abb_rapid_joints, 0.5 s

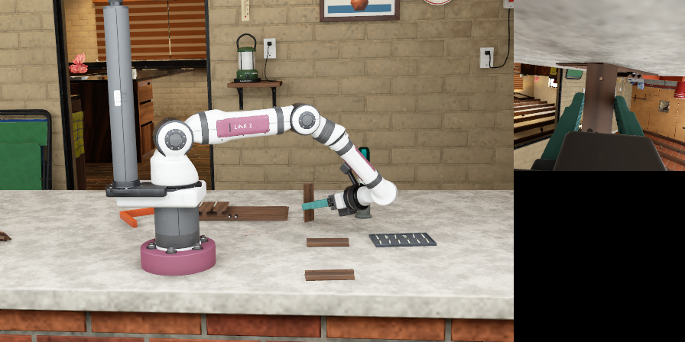R joints 70 79 59 17 118 -4, 329 -296 61, 62 74 -27, -77 64 1, 36. Camera -1460 -347 487, 98 11 -18, 11 -99 -2
MoveAbsJ [69.5,79.0,59.5,17.5,118.2,-4.4], vmax, fine, tool0;
g_MoveTo 36.2;

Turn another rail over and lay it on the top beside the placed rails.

MoveAbsJ [62.4,61.6,80.9,26.3,95.1,18.9], vmax, fine, tool0;
g_MoveTo 31.4;
